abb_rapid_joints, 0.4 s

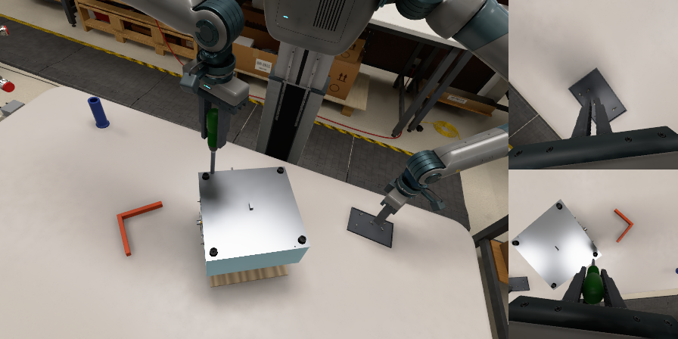R joints 97 32 -101 120 -89 80 102, 500 -110 333, 0 -1 -100, -26 -97 1, 35. L joints 44 73 -93 123 47 -61 122, 342 412 48, 2 3 -100, 86 -51 1, 9. Torso joints 851. Base. Camera 932 75 805, -62 -11 -77, -32 94 13
T_ROB_R: MoveAbsJ [97.3,32.0,-101.5,120.1,-88.7,80.5,102.3], vmax, fine, tool0;
T_ROB_R: g_MoveTo 34.6;
T_ROB_L: MoveAbsJ [43.6,73.2,-92.6,122.9,46.7,-61.3,121.8], vmax, fine, tool0;
T_ROB_L: g_MoveTo 9.3;
Set_torso [851.3];
Set_base [0.0,0.0,0.0];

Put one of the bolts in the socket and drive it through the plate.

T_ROB_R: MoveAbsJ [96.8,32.1,-101.7,120.2,-89.4,80.0,102.5], vmax, fine, tool0;
T_ROB_R: g_MoveTo 24.8;
T_ROB_L: MoveAbsJ [43.6,73.2,-92.6,122.9,46.8,-61.3,121.7], vmax, fine, tool0;
T_ROB_L: g_MoveTo 9.7;
Set_base [-0.1,0.2,0.0];
